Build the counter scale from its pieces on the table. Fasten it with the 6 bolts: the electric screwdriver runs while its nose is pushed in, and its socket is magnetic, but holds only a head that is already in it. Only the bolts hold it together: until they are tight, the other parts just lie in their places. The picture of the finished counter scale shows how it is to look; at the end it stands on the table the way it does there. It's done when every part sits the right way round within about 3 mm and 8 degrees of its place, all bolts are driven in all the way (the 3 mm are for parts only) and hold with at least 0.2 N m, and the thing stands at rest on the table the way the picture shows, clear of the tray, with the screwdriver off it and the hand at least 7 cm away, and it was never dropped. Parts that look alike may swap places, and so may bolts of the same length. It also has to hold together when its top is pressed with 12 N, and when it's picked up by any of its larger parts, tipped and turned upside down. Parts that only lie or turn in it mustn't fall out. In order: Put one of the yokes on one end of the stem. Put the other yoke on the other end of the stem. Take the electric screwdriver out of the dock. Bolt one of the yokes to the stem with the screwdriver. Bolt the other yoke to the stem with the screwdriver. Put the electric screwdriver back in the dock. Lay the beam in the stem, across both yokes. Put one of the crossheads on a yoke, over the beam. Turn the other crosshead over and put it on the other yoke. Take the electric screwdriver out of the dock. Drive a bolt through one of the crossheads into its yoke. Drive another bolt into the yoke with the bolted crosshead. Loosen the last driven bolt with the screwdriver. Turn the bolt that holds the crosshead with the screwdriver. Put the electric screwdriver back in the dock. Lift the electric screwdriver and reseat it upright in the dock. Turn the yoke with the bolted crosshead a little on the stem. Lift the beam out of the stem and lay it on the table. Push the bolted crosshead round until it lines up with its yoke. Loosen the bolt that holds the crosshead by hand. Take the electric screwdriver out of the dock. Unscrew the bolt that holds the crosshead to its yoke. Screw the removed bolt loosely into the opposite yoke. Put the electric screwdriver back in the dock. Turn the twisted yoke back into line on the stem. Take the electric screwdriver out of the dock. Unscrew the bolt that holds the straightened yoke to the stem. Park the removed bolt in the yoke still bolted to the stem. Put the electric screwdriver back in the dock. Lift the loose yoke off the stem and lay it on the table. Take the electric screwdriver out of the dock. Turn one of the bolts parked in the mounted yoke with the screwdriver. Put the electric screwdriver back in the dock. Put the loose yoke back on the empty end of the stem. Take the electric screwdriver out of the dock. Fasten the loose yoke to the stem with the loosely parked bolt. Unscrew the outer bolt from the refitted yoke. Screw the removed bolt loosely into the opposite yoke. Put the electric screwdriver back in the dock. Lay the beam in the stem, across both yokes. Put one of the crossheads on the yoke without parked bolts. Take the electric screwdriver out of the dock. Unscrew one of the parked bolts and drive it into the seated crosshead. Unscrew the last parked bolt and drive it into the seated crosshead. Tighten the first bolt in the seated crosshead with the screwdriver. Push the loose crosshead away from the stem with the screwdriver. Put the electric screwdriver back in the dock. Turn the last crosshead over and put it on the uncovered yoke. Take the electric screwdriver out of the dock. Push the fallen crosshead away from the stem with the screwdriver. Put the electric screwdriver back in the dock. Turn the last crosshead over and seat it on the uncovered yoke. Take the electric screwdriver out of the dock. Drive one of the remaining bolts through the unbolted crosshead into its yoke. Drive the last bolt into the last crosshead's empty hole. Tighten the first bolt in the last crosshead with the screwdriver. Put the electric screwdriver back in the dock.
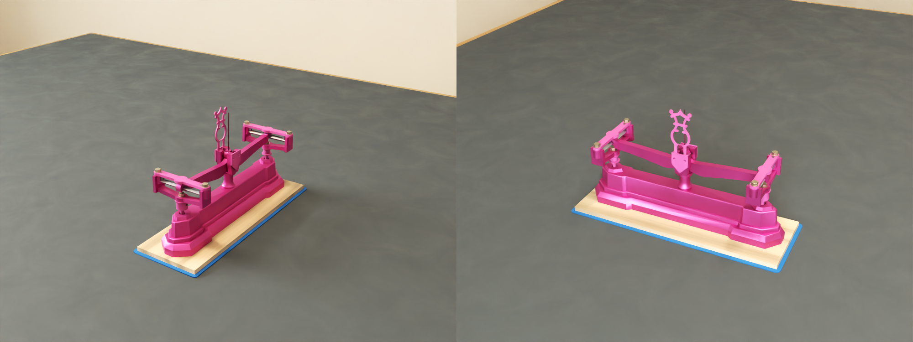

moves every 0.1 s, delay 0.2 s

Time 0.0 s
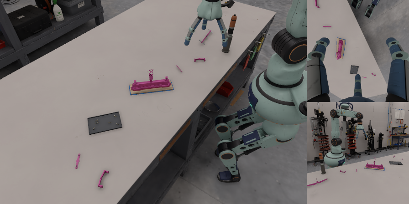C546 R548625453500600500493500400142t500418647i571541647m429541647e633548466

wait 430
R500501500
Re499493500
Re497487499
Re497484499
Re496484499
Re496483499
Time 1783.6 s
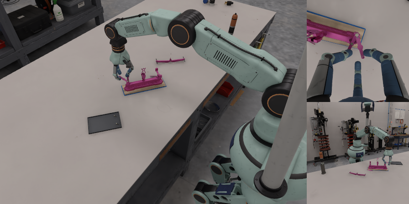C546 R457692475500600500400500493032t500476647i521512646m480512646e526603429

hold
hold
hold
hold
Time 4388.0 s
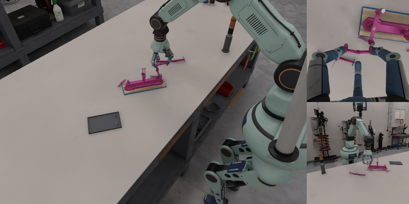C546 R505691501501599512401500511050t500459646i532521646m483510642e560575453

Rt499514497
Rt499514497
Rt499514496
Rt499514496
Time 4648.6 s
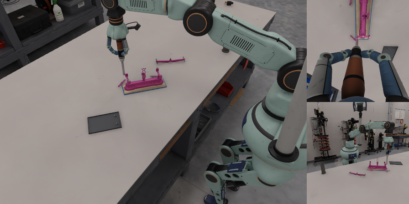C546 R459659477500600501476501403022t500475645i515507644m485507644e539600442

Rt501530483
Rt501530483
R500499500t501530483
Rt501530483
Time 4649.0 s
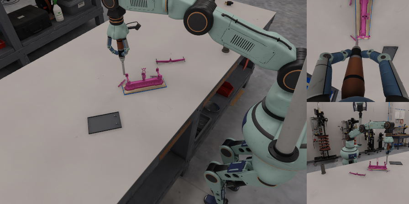C546 R459659477500600501476501403022t500475645i515507644m485507644e539599442

Rt501530483
Rt501530483
Rt501530483
Rt501530483
Rt501530483
Rt501530483
Rt501530483
Rt501530483
Rt501530483
Rt501530483
Rt501530483
Rt501530483
Rt501530483
Rt501530483
Rt501530483
Rt501530483
Rt501530483
Rt501530483
Rt501530483
Rt501530483
Rt501530483
Rt501530483
Rt501530483
Rt501530483
Rt501530483
Rt501530483
Rt501530483
Rt501530483
Rt501530483
Rt501530483
Rt501530483
Rt501530483
Rt501530483
Rt501530483
Rt501530483
Rt501530483
Rt501530483
Rt501530483
Rt501530483
Rt501530483
Rt501530483
Rt501530483
Rt501530483
Rt501530483
Rt501530483
R500498500t501530483
R499497499t501530483
R499497499t501530483
R499495499t501530483
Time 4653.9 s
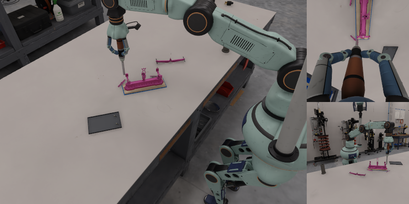C546 R459659477500600501476501403022t500475645i515507644m485507644e539600442

R501492498t501530483
R503492495t501530483
R507492492t501530483
R510495489t501530483
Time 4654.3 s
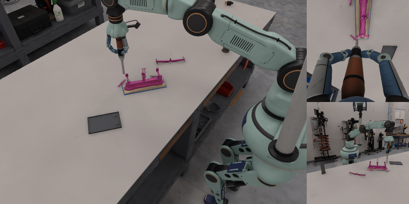C546 R459656476500600501476501403022t500475645i515507644m485507644e540598441

R510498489t501530483
R508500491t501530483
R506500494t501530483
R504500497t501530483
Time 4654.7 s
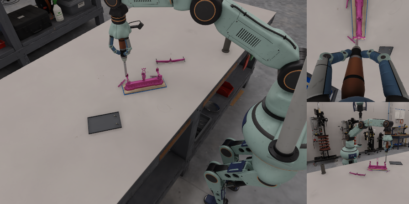C546 R463656471500600501476501403022t500475645i515507644m485507644e544586439

Rt501530483
Rt501530483
Rt501530483
Rt501530483
Rt501530483
Rt501530483
Rt501530483
Rt501530483
Rt501530483
Rt501530483
Rt501530483
Rt501530483
Rt501530483
Rt501530483
Rt501530483
Rt501530483
Rt501530483
Rt501530483
Rt501530483
Rt501530483
Rt501530483
Rt501530483
Rt501530483
Rt501530483
Rt501530483
Rt501530483
Rt501530483
Rt501530483
Rt501530483
Rt501530483
Rt501530483
Rt501530483
Rt501530483
Rt501530483
Rt501530483
Rt501530483
Rt501530483
Rt501530483
Rt501530483
Rt501530483
Rt501530483
Rt501530483
Rt501530483
Rt501530483
Rt501530483
Rt501530483
Rt501530483
Rt501530483
Rt501530483
Rt501530483
Rt501530483
Rt501530483
Rt501530483
Rt501530483
Rt501530483
Rt501530483
Rt501530483
Rt501530483
Rt501530483
Rt501530483
Rt501530483
Rt501530483
Rt501530483
Rt501530483
Rt501530483
Rt501530483
Rt501530483
Rt501530483
Rt501530483
Rt501530483
Rt501530483
Rt501530483
R500501499t501530483
R500503499t501530483
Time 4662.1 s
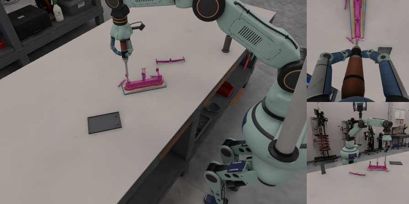C546 R464656471500600501476501403022t500475645i515507644m485507644e545584438

R500505500t501530483
R500506501t501530483
R500506501t501530483
R501504500t501530483
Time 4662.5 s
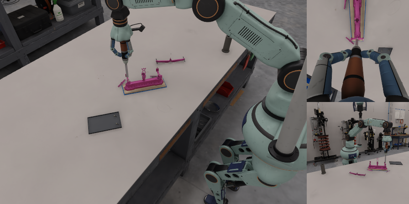C546 R464658471500600501476501403022t500475645i515507644m485507644e544585439

Rt501530483
R500499500t501530483
Rt501530483
Rt501530483
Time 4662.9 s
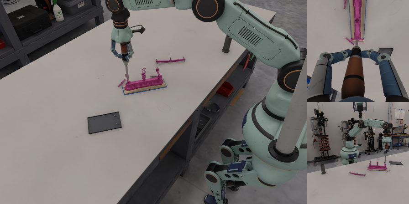C546 R464660471500600501476501403022t500475645i515507644m485507644e544585439

Rt501530483
Rt501530483
Rt501530483
Rt501530483
Rt501530483
Rt501530483
Rt501530483
Rt501530483
Rt501530483
Rt501530483i474477475
Rt501530483
Rt501530483
Rt501530483
Rt501530483
Rt501530483
Rt501530483
Rt501530483
Rt501530483
Rt501530483
Rt501530483
Rt501530483
Rt501530483
Rt501530483
Rt501530483
Rt501530483
Rt501530483
Rt501530483
Rt501530483
Rt501530483
Rt501530483
Rt501530483
Rt501530483
Rt501530483
Rt501530483
Rt501530483
Rt501530483
R500500499t501530483
R500502499t501530483
R501503499t501530483
R501503500t501530483
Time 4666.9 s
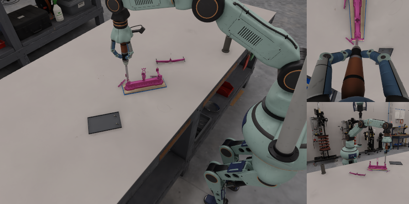C546 R464660470500600501476501403022t500475645i515507644m485507644e544585439

R500503500t501530483
R499503500t501530483
R500502500t501530483
R500499500t501530483
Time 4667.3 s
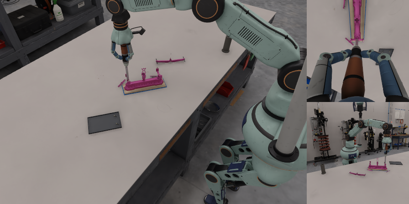C546 R464662470500600501476501403022t500475645i515507644m485507644e544585439

Rt501530483
Rt501530483
Rt501530483
Rt501530483
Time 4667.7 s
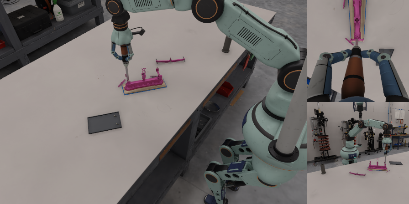C546 R464662470500600501476501403022t500475645i515507644m485507644e544586439

Rt501530483
Rt501530483
Rt501530483
Rt501530483
Rt501530483m522484483
Rt501530483
Rt501530483
Rt501530484
Rt501530484
Rt501530483
Rt501530483
Rt501530483
Rt501530484
Rt501530484
Rt501530484
Rt501530483
Rt501530483
Rt501530483
Rt501530483
Rt501530484i473478476
Rt501530484
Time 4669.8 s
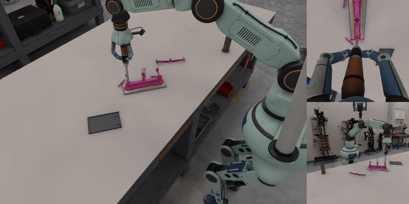C546 R464662470500600501476501403022t500475645i515507644m485507644e544586439

R500501500t501530483
R500503500t501530483
R500507500t501530483
R500510500t501530484
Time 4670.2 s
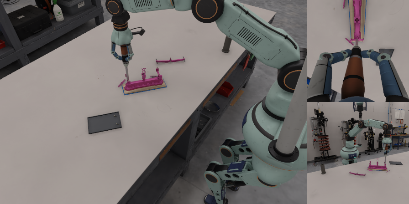C546 R464662470500600501476501403022t500475645i515507644m485507644e544586439

R500508500t501529484
R500507500499500500500t501529484
Rt501530484
R500506500t501529484
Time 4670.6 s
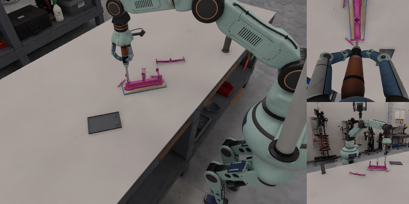C546 R464663470500600501476501403022t500475645i515507644m485507644e544586439

R500504500t501529484
R500502500t501529484
R499499500t501530484
R499497499t501529484
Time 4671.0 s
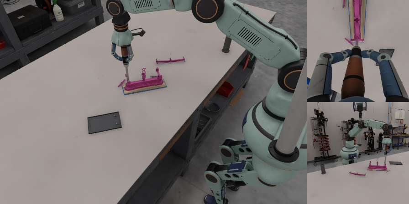C546 R464663470500600501476501403022t500475645i515507644m485507644e544586439

R500499499t501529484i469483476m517480483
Rt501529484i469484476m518480483
Rt502529484m518479483
Rt502530483
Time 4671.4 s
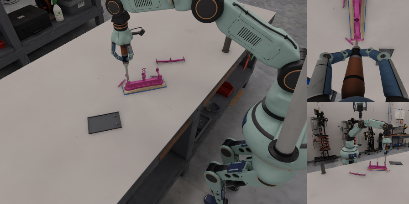C546 R464662470500600501476501403023t500475645i517504644m488509644e544586439

Rt502530483
Rt502529484i470484476
Rt502529484m519479482
Rt502529484
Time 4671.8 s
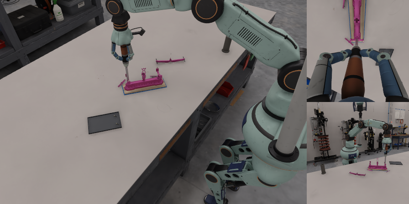C546 R464662470500600501476501403023t500475645i517504644m487508644e544586439

Rt502530484m519478482
R500501500t502530484i470484477
R500503500t502529484i470485477
R500507500t502529484
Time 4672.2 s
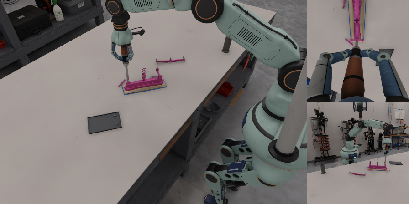C546 R464662470500600501476501403023t500475645i516505644m486508644e544586439

R499508500t502529484
R499500500t502529484
R500496499t502529484i469487477m517476482
R501498499t502529484i467488477m515475482
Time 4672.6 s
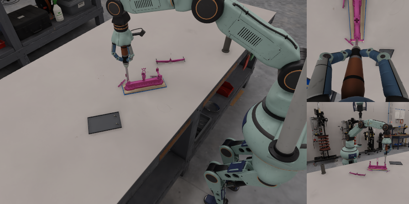C546 R464663470500600501477501403023t500475645i518503644m489510643e544586439

R499499500t502530484m520477481
R499499500500501501500t502530484i473484478
Rt502530483m524479480
Rt502530483
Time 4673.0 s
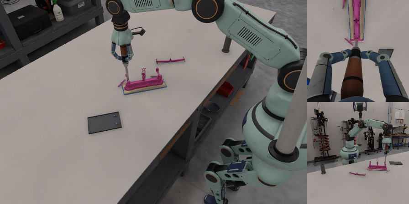C546 R464662470501600501476501403023t500475645i512507643m482506644e544586439

Rt502529484
Rt502529484m524480480
Rt502530484
Rt502530483i475483479m525480480
R499500500t502530484
R499504500t501530484
R499509500t501529484
R499507500t501529484
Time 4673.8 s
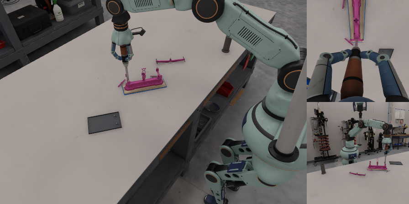C546 R464662470500600501475501403023t500475645i512507643m482506644e544586439

R499498500t501530483
R500495500t501529484i471487479m521477480
Rt502530483i470487478m520476480
Rt501531483
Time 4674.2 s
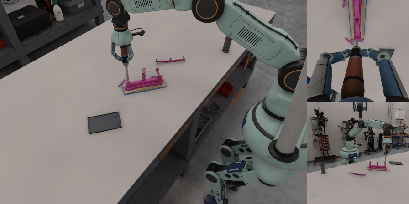C546 R464662470500600501476501403023t500475645i515505644m485508644e544585439

Rt501530483i473485479m524478479
Rt501530483i474484479
Rt501530483
Rt501530483
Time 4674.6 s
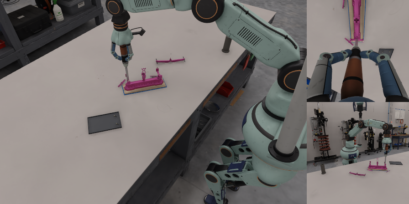C546 R464662470500600501475501403023t500475645i513506644m483507644e544586439

Rt501530483
Rt501530483
Rt501530483
Rt501530483m525479478
Rt501530483
Rt501530483i475485480
Rt501530483
Rt501530483
Rt501530483m526479478
Rt501530483
Rt501530483
Rt501530483
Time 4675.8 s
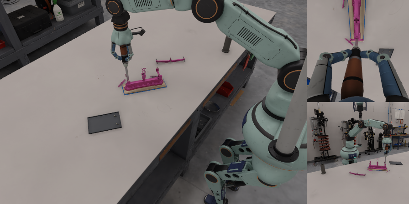C546 R464662470500600501475501403023t500475645i513506644m483507644e544586439

Rt501530483
Rt501530483
Rt501530483m526479477
Rt501530483
Rt501530483
Rt501530483
Rt501530483
Rt501530483i475485481
Rt501530483m527478477
Rt501530483
Rt501530483
Rt501530483
Rt501530483
Rt501530483m527479476
Rt501530483
Rt501530483i476485481
Rt501530483
Rt501530483
Rt501530483
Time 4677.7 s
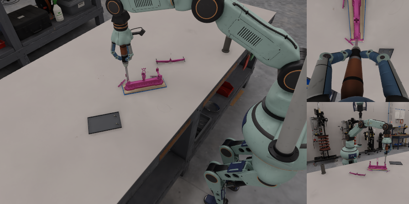C546 R464662470500600501475501403023t500475645i513506644m483507644e544586439

Rt501530483m528478476
Rt501530483
Rt501530483
Rt501530483
Rt501530483
Rt501530483m528478475
hold
hold
hold
hold
hold
hold
Ri476486482
hold
hold
hold
hold
Rm529478474
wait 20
Rm530478473
hold
hold
Ri476487483
hold
hold
hold
hold
hold
hold
hold
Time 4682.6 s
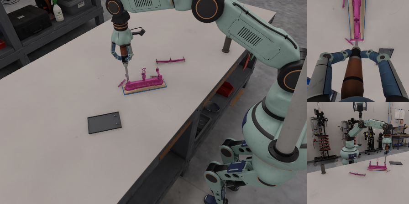C546 R464662470500600501475501403023t500475645i513506644m483507644e544586439

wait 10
Ri476488483
Rm530478472
hold
hold
hold
Rt499530483
Rt499530483m531478472
Rt499530483
Rt499530483i477488484
Rt499530483
Rt499530483
Rt499530483
R500498500t499530483
R500496500t499530483
R500494500t499530483
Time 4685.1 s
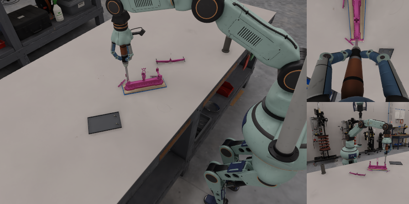C546 R464662470500600501475501403023t500475645i514506644m484507644e544586439

R500491500t499530483
R500490500500503500500t499530483
R500488500500508500500t499530483
R500489500500515500500t499530483m531478471
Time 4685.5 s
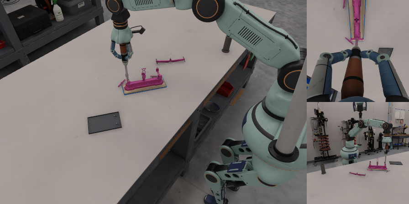C546 R464659470500600501473501404023t500475645i513507644m484507644e545585438

R500491500500521501500t499530483
R500495499500527501500t499530483
R500497499499531500500t499530483
R500499499499533500500t499530483
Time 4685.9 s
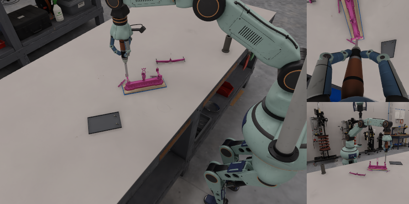C546 R464656470499600501445500416023t500475645i513506644m484507644e545584438

R501499500500534501500
R501498500500534501500t499530483
R501498500499533500500t499530483
R500499500499533500500t499530483i477489485
